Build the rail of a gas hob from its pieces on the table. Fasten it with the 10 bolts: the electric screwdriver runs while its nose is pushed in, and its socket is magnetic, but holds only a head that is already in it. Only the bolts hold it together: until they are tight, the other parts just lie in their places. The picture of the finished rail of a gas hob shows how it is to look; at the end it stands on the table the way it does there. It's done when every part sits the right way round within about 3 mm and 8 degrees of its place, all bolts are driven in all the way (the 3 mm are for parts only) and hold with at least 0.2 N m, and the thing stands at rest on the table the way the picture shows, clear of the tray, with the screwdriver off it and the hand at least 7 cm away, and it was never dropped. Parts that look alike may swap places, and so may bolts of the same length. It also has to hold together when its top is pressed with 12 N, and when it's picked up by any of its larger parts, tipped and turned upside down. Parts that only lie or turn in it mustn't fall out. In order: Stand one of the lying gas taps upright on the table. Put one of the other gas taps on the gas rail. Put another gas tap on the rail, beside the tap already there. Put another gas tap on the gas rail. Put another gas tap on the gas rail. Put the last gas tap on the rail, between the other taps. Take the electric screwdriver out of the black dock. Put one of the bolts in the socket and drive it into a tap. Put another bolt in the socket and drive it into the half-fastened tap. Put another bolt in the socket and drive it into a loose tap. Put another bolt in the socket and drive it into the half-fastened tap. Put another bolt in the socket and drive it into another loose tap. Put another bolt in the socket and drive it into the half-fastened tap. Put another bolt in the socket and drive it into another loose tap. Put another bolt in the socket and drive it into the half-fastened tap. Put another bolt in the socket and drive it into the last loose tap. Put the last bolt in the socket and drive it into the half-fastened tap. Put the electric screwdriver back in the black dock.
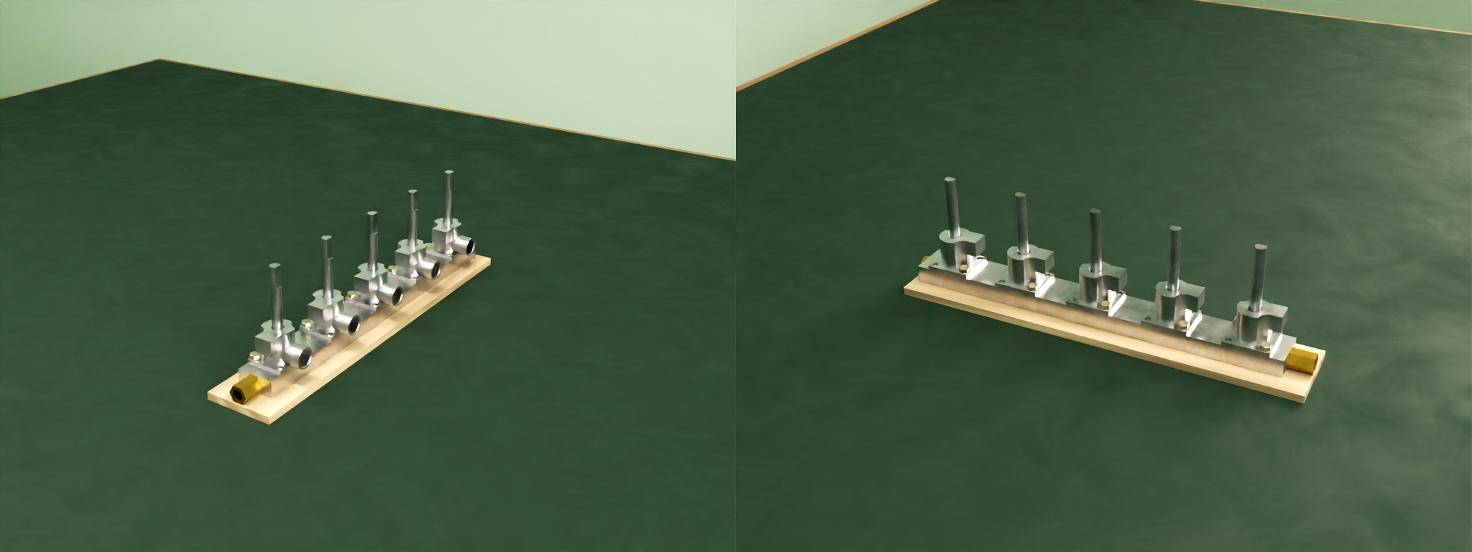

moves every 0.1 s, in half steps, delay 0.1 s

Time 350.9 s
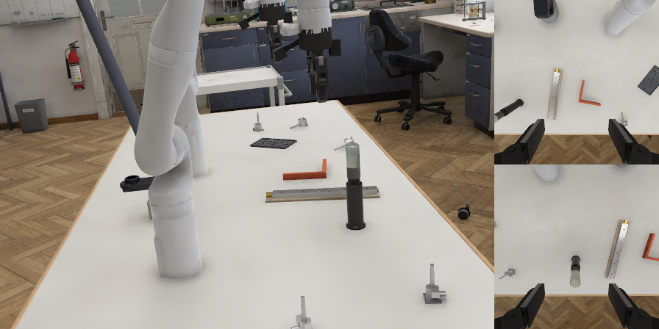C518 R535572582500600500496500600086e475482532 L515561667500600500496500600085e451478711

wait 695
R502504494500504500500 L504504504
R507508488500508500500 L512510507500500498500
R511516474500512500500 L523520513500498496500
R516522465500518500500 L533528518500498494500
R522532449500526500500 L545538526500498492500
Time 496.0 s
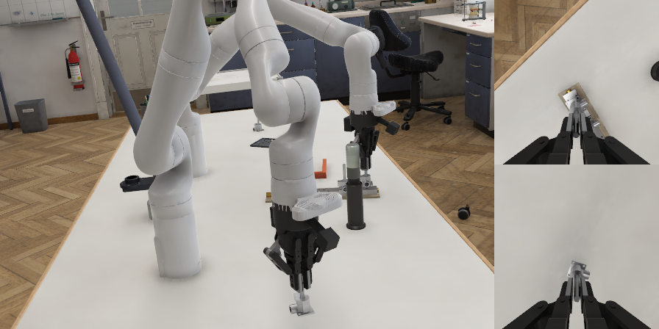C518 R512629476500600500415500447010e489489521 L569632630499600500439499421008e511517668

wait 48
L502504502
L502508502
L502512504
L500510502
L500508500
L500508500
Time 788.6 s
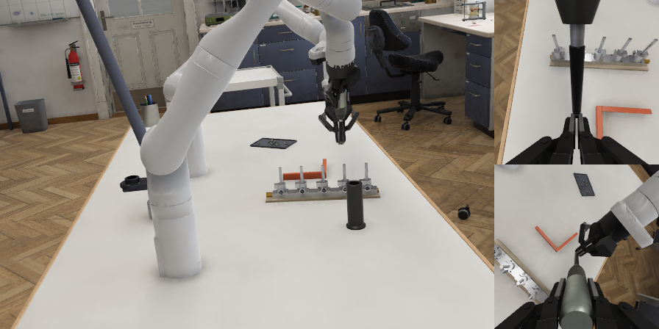C518 R557592653504586551573462557032e511499550 L559627678496585448400500508003e509524765

R502508506
R502510506
hold
R500508504
hold
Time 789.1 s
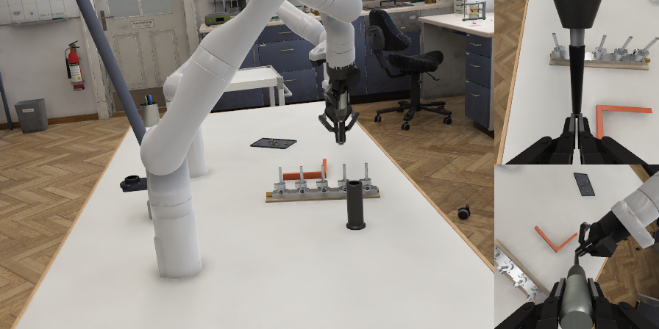C518 R558593654504586551573463557032e512499551 L559628678496585448400500507003e509524765

hold
R500500500
R500496500
R498496498
R500498500
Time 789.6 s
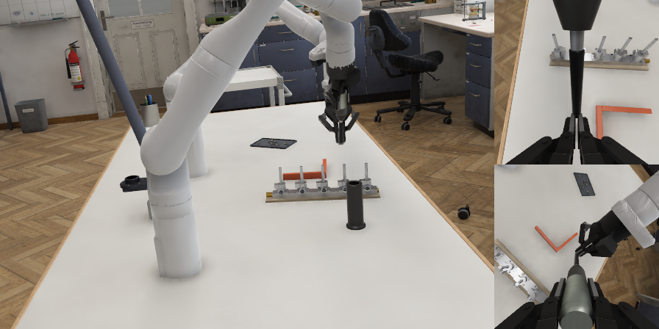C518 R557592653504586551573463557032e512499551 L559627678496585448400500508002e509524765

hold
hold
hold
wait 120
L500500498500500500514
L500500498500500500508
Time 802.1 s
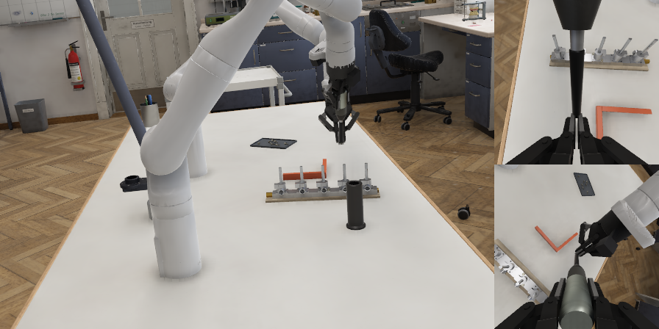C518 R557592653504586551573463557032e512499551 L559627678496585448400500508002e509524765

hold
hold
hold
hold
hold
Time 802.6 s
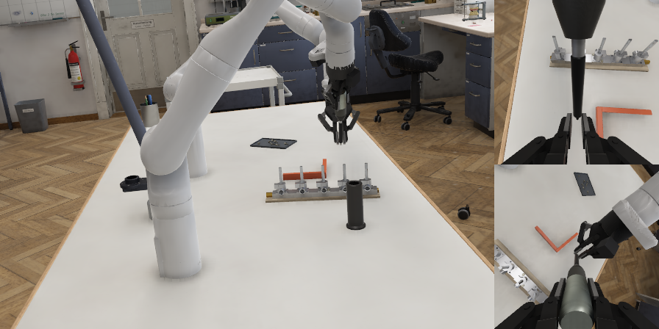C518 R557593654504586551573463557032e512499551 L559627677496585448400500508014e509524765

hold
L500498502
R500494496 L500494504
R498488492 L500488510
R497480486498500500500 L499482514500498500500
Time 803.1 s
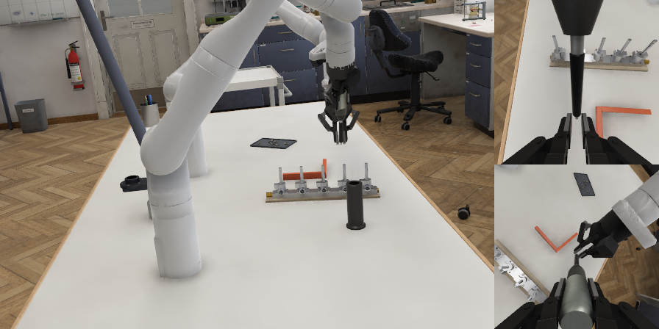C518 R557592653504586551573463557032e511499550 L559626678496585448400500508014e508523766

R487478481494500500500 L499478520502492500500
R479476477490502502500 L497480528504482500500
R465476472482502503500 L492484536504474500500
R451476468476502503500 L488490539506464500500
R440478465470500503500 L484496543508456500495
